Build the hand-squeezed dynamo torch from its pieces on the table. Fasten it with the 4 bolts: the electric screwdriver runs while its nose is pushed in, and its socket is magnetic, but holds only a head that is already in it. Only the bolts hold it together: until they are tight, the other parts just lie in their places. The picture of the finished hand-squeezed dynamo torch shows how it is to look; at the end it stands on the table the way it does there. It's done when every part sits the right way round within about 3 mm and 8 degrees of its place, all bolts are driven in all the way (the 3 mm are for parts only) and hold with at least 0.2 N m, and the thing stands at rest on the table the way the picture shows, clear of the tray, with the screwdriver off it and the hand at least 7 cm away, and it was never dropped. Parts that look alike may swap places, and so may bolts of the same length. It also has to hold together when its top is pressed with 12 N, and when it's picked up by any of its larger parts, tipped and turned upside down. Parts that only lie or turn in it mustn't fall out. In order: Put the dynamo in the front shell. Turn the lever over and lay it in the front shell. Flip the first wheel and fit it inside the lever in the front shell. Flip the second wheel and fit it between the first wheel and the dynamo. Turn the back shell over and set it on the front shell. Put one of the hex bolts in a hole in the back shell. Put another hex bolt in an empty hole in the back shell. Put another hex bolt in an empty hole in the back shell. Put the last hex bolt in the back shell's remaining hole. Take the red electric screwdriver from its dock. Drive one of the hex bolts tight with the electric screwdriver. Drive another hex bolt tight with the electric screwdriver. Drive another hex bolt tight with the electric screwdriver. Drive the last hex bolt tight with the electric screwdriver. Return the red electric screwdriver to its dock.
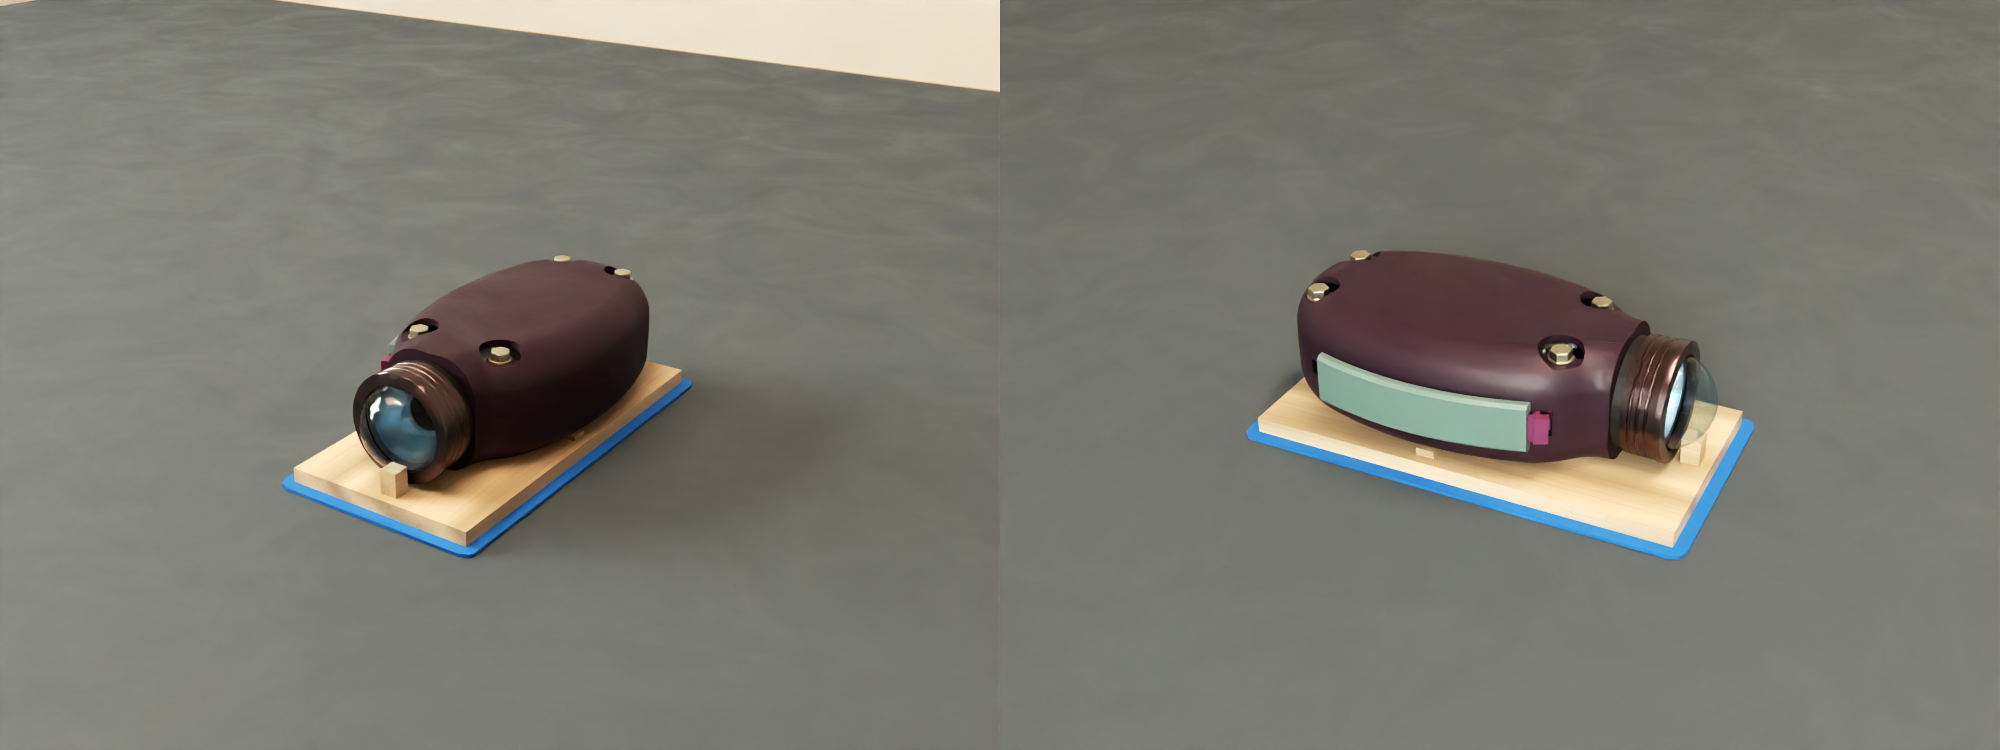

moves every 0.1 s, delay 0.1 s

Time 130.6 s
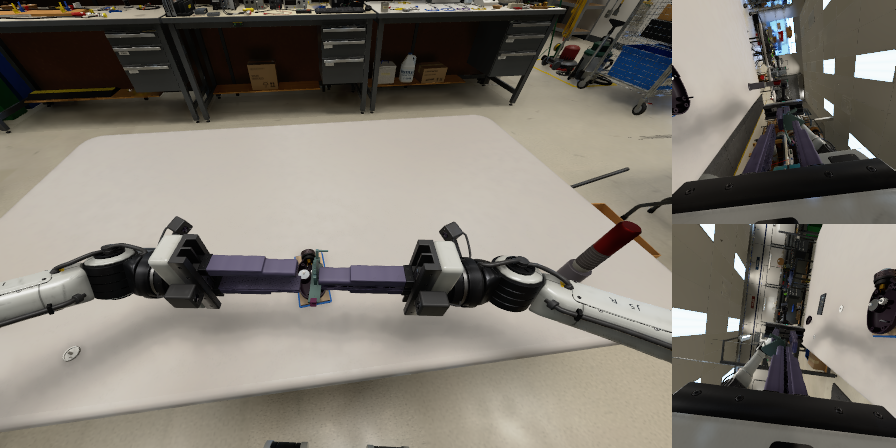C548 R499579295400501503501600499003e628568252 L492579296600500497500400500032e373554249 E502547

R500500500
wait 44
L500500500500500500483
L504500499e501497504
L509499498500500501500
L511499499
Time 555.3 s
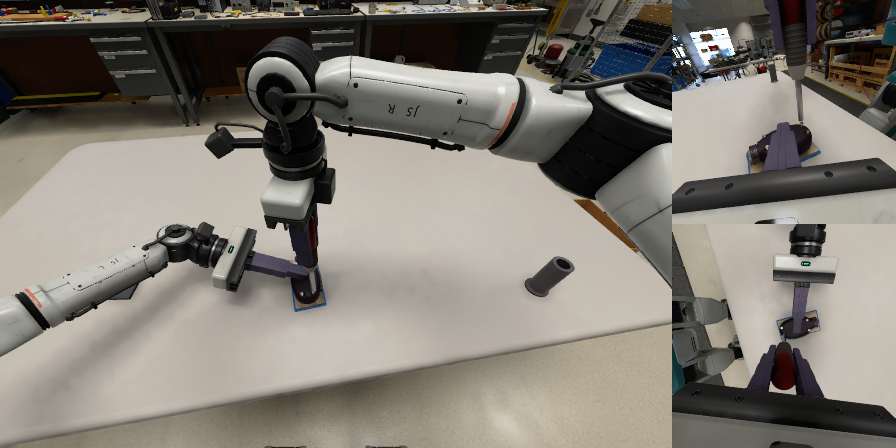C548 R492588312500600500519500598030e566529299 L490619320595530493492501400000e392575263 E500547

hold
R500500500
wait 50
R500500500
R500501500
R500502500
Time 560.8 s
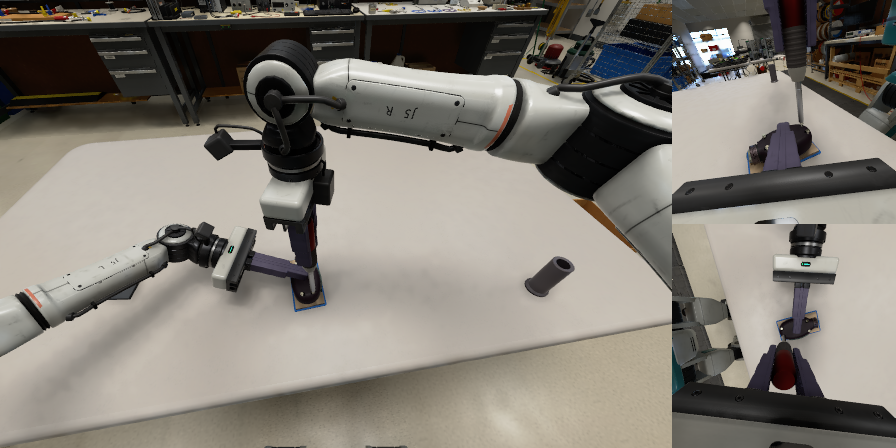C548 R492588312500600500519500598030e566529300 L490619320595530493492501400000e392575263 E500547

R500502500
R500502500
R500503500
R500505500
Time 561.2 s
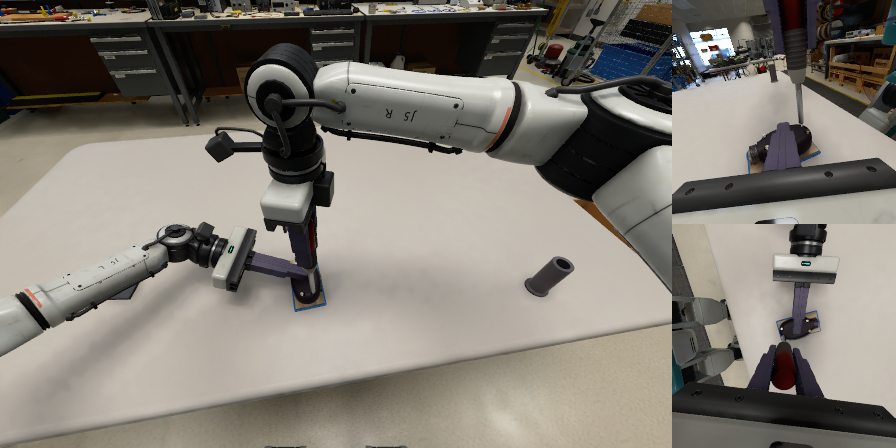C548 R492589312500600500519500598030e566530300 L490619321595530493492501400000e392575263 E500547

R500505500
R500505500
R500505500
R499506500
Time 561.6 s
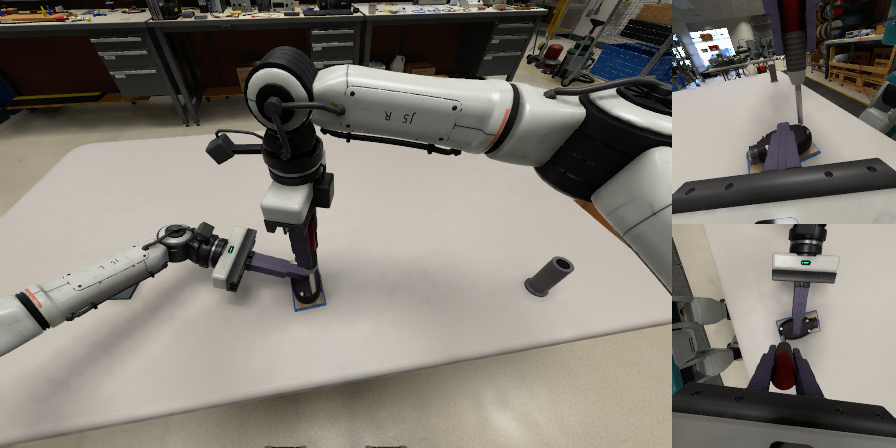C548 R492590312501600501519499598030e566530300 L490619321595530493492501400000e392575263 E500547

hold
hold
R500504500
hold
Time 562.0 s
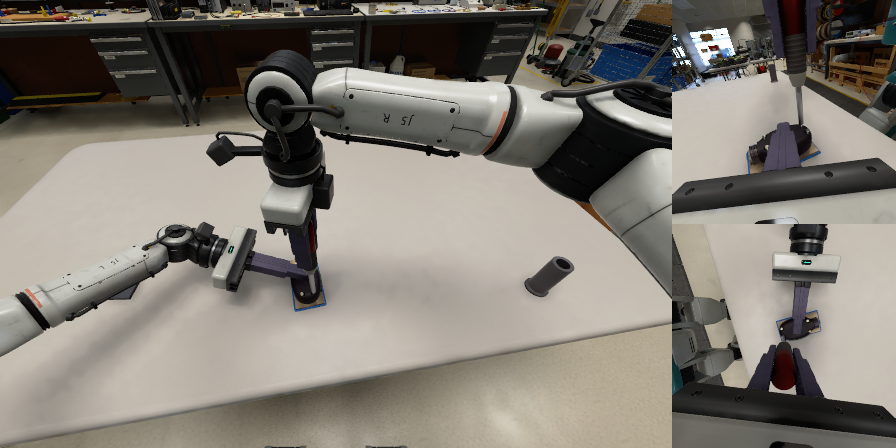C548 R491590312501600500519500598030e566530300 L490619321595530493492501400000e392575263 E500547

hold
R500505501
hold
hold
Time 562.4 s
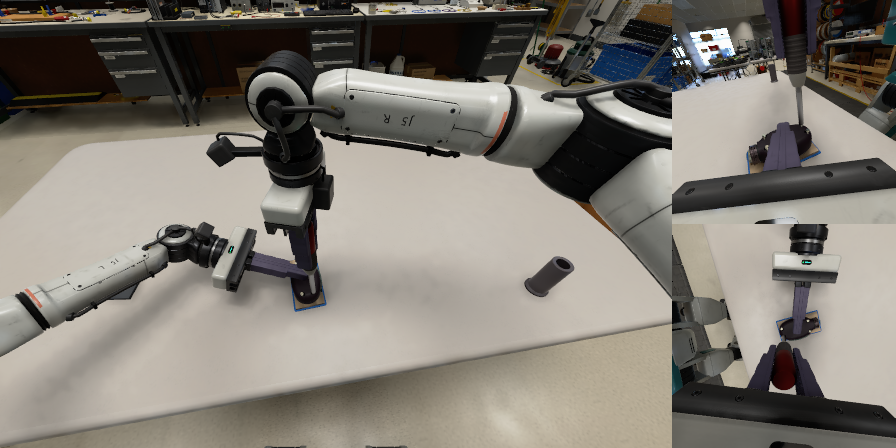C548 R492590312501600500519500598030e566531300 L490619321595530493492501400000e392575263 E500547

hold
hold
R500505500
hold
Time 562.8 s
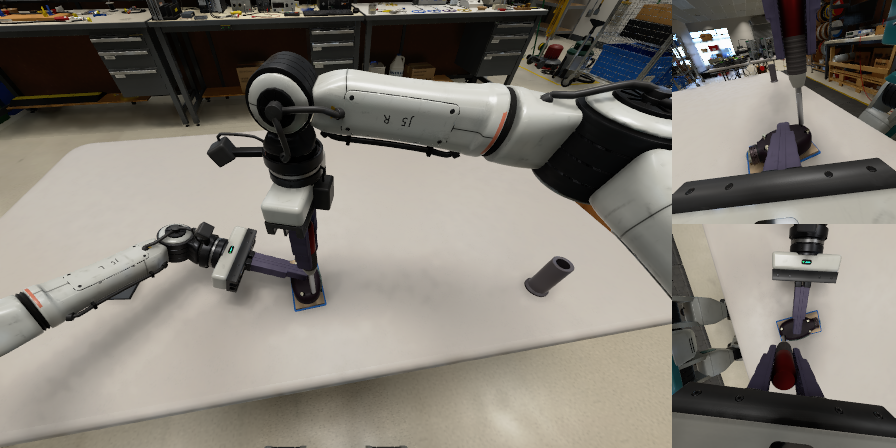C548 R492591312501600500519500598030e566531300 L490619321595530493492501400000e392575263 E500547

hold
hold
hold
R500505501
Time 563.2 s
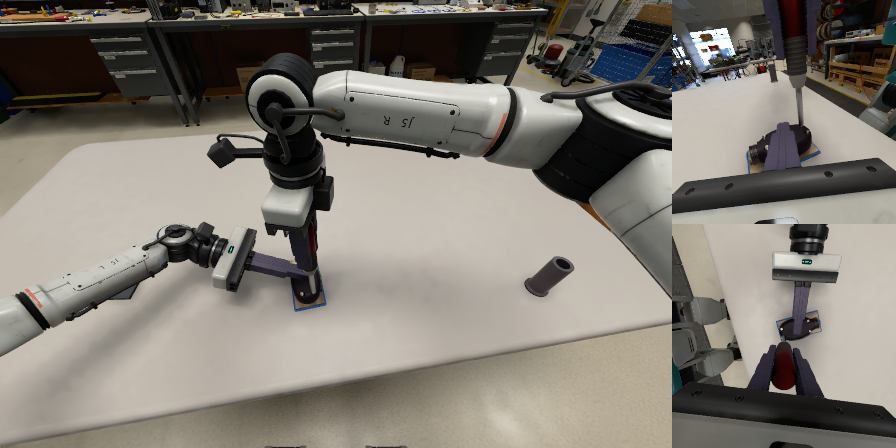C548 R492591312501600500519500598030e566531300 L490619321595530493492501400000e392575263 E500547

hold
hold
hold
R500505500
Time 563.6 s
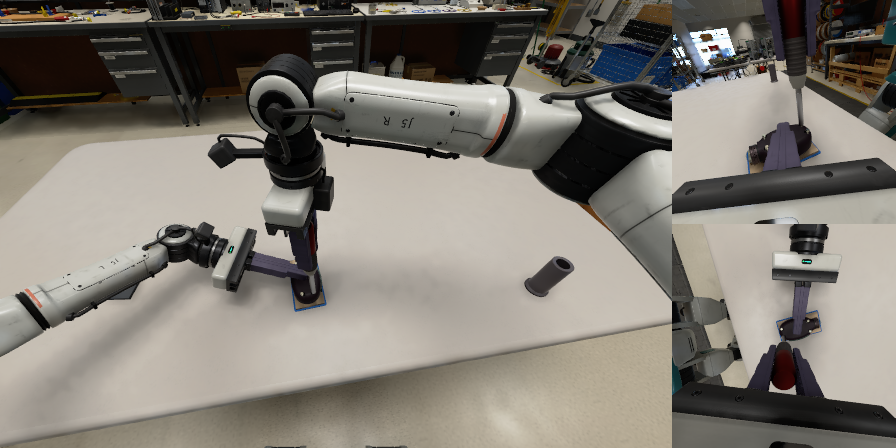C548 R492591312501600500519500598030e566531300 L490619321595530493492501400000e392575263 E500547

hold
hold
hold
hold
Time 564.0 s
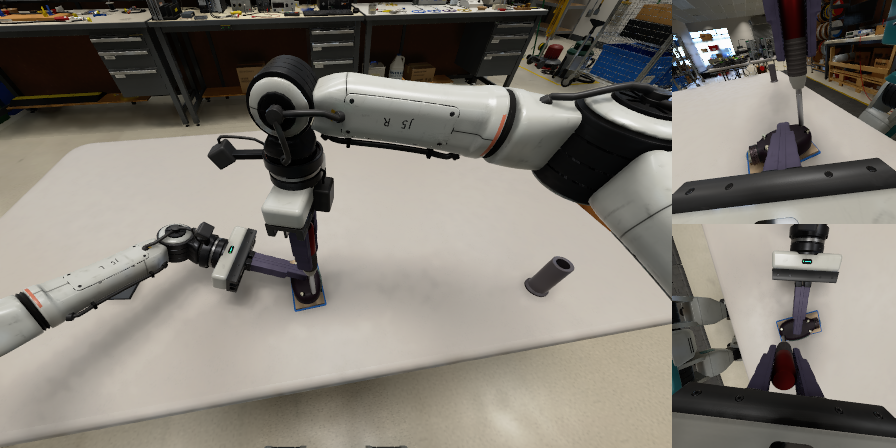C548 R492591312501600500519500598030e566531300 L490619321595530493492501400000e392575263 E500547

R500505501
hold
R500505500
R500505500
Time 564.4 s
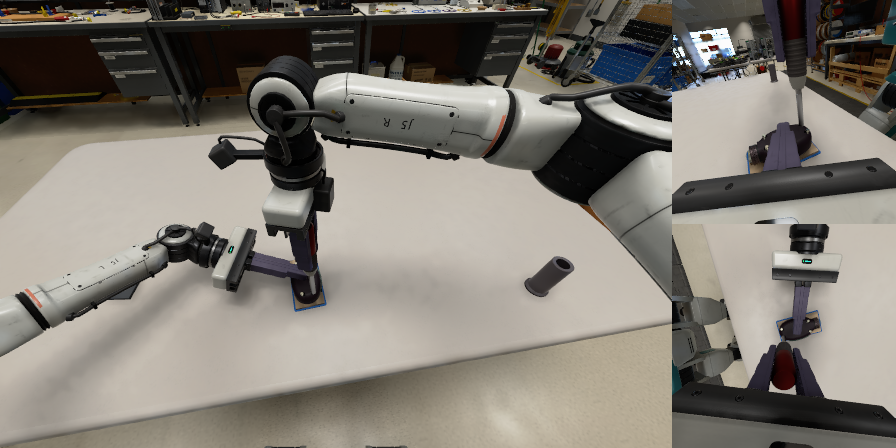C548 R492591312501600500519500598030e566531300 L490619321595530493492501400000e392575263 E500547

hold
hold
R500505501
hold
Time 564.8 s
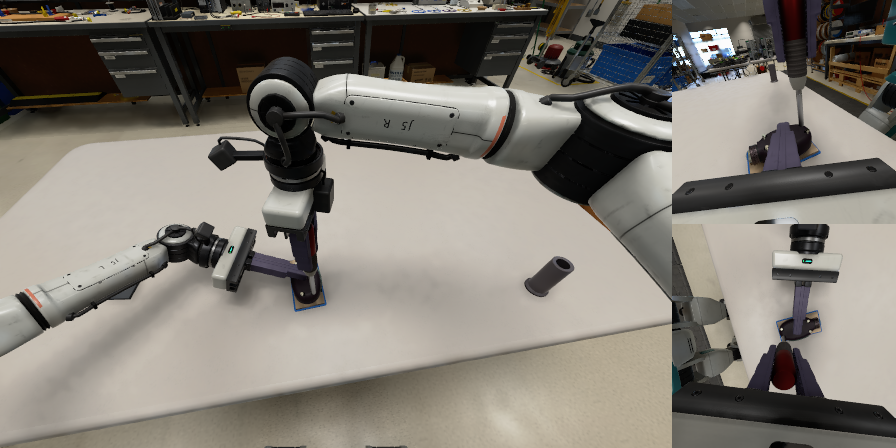C548 R492592312501600500519500598030e566531300 L490619321595530493492501400000e392575263 E500547

hold
R500505500
hold
hold
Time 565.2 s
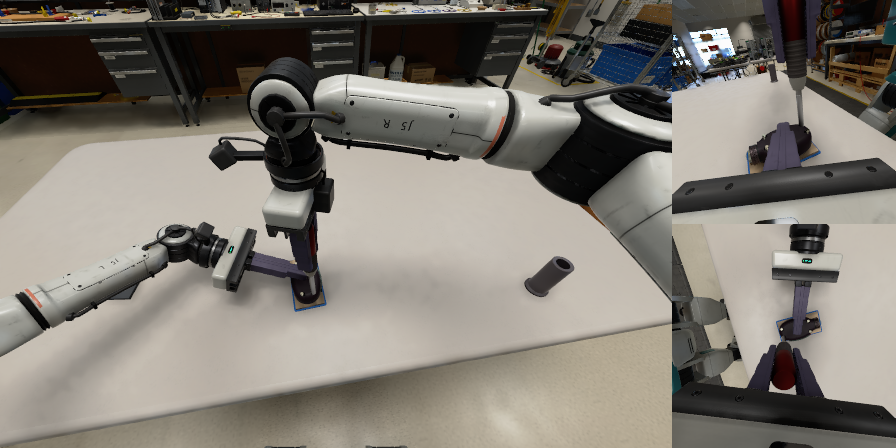C548 R492592312501600500519500598030e566531300 L490619321595530493492501400000e392575263 E500547

hold
hold
R500505501
hold
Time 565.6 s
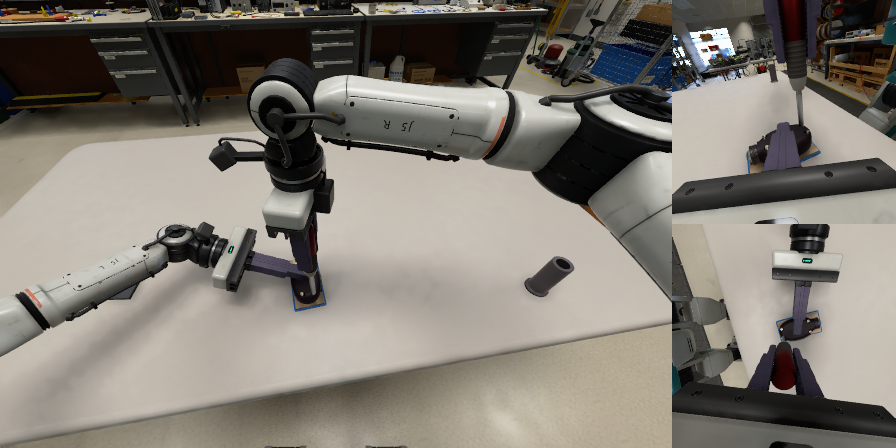C548 R492592312501600500519500598030e566531300 L490619321595530493492501400000e392575263 E500547

hold
R500505500
hold
R500505501
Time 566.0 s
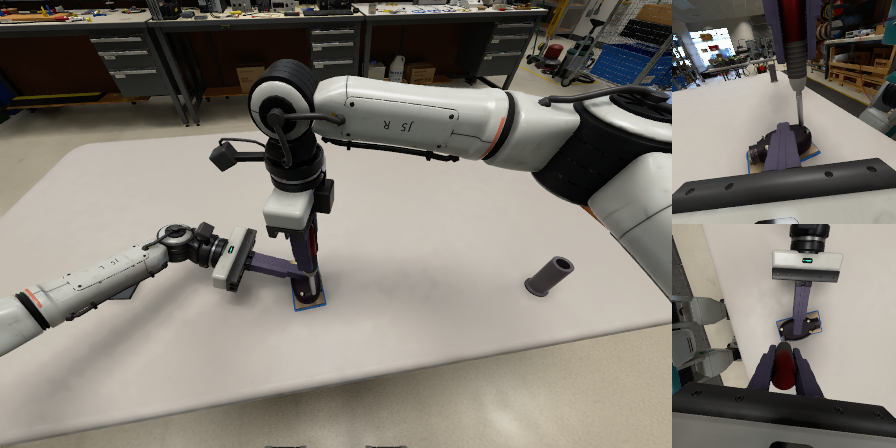C548 R492592312500600500518499598030e566531300 L490619321595530493492501400000e392575263 E500547

hold
hold
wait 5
R500504500
R500502500
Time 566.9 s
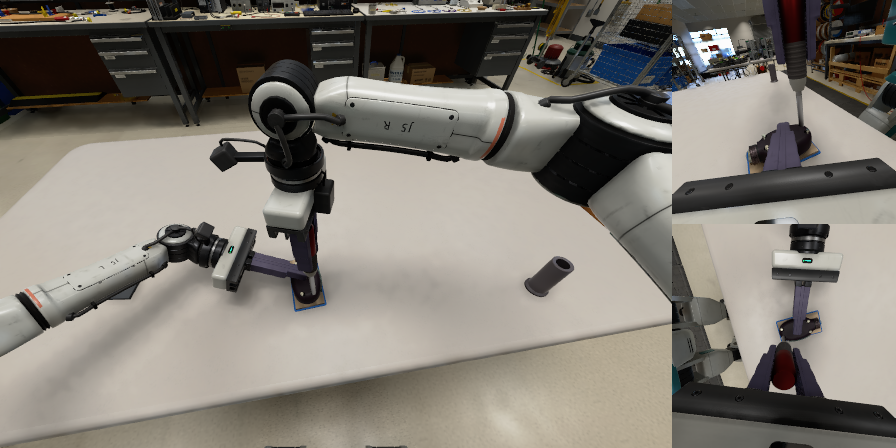C548 R492592312501600500519500598030e566531300 L490619321595530493492501400000e392575263 E500547

R500499501
R500497501
R500495501
R500492500
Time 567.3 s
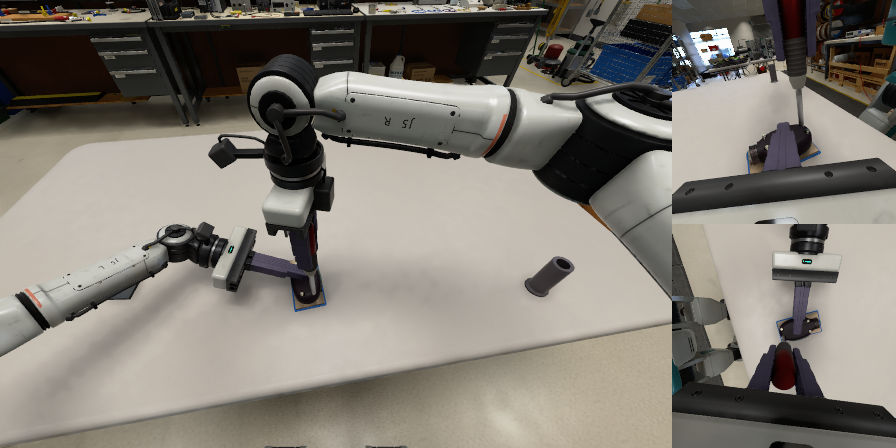C548 R492591312501600500519500598030e566531300 L490619320595530493492501400000e392575263 E500547

R496488499
R490490497
R486495497
R487499497
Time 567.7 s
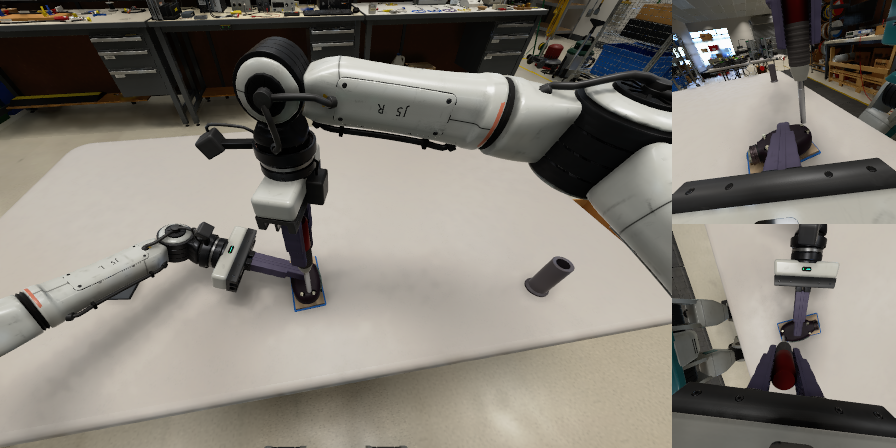C548 R488587311501600500519500598030e562529299 L490619320595530493492501400000e392575263 E500547

R492501498
hold
hold
R500500500
hold
